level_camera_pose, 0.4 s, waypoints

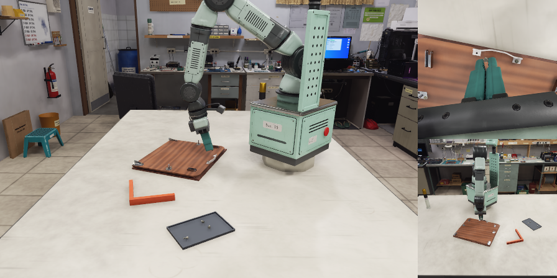R 3 424 1131, 29 96 0, 0 0 -100, 6. Camera 487, 0 33 94, 100 -1 0
R501606533529596500500500400006

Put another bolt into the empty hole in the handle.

R502607537532595497491500400006
